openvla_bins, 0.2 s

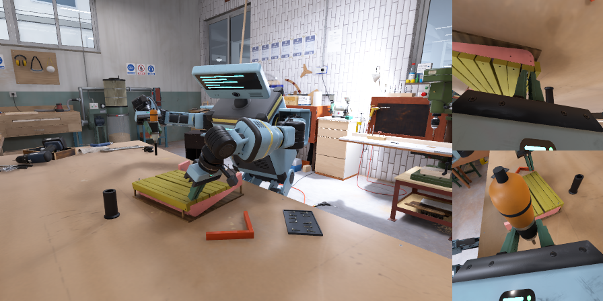R -324 -88 1168, 48 70 -53, -81 12 -57, 35. L -101 139 799, -41 77 48, -64 14 -76, 6. Base. Camera 1153, 0 -98 -22

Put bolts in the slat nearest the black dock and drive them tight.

128 128 128 128 128 128 0 128 130 128 128 128 128 0 128 128 128
